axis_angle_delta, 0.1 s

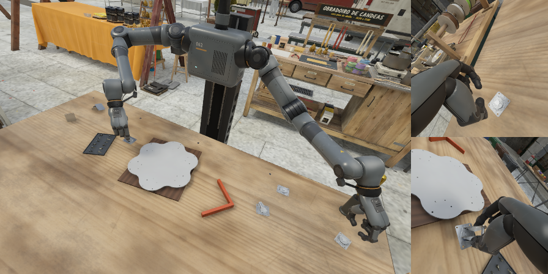R 544 -195 77, -4 1 -100, 69 73 -2, 7, tips 17 30 123, 25 62 124, 6 45 63, -14 43 56. L 482 775 79, 2 2 -100, -71 -71 -3, 8, tips 17 -29 107, 25 -64 109, 6 -44 75, -13 -40 67. Camera 1036 405 690, -72 -30 -63, -46 88 11

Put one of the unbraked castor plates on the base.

right position: 2.1 2.8 0.0; rotation: 0.02 -0.02 -1.00 14.5; gripper: 0.0; thumb: 0.3 1.3 -0.3; index: -0.1 -1.3 -0.5; middle: 0.0 0.0 0.0; ring: 0.0 0.0 0.1
left position: 0.0 0.0 0.0; rotation: 0.83 -0.01 -0.56 0.1; gripper: 0.8; thumb: 0.0 0.0 0.0; index: 0.0 0.1 0.0; middle: 0.0 0.0 0.0; ring: 0.0 0.0 0.0
